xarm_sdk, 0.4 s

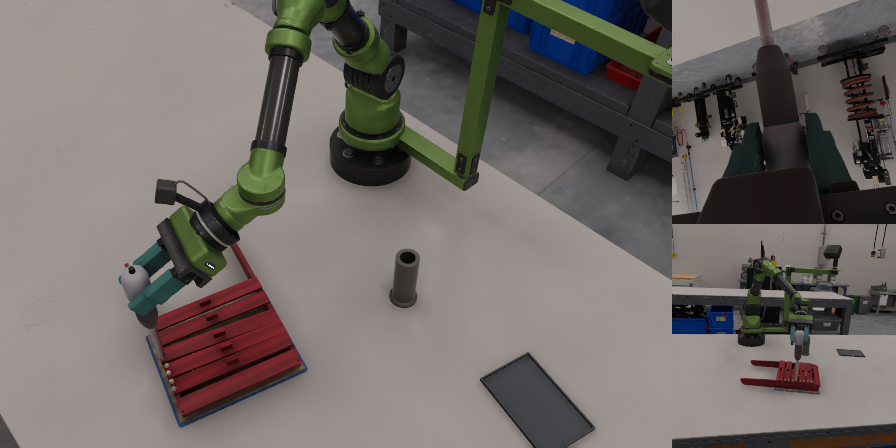R 587 154 209, 84 -21 -49, 25 97 1, 38. Camera 744 731 910, -45 -51 -73, -75 67 0
arm.set_servo_cartesian([587.3, 154.0, 209.2, 179.2, 60.5, 164.9])
arm.set_gripper_position(345)

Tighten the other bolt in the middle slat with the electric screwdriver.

arm.set_servo_cartesian([588.2, 153.8, 199.8, 179.1, 60.2, 164.8])
arm.set_gripper_position(10)
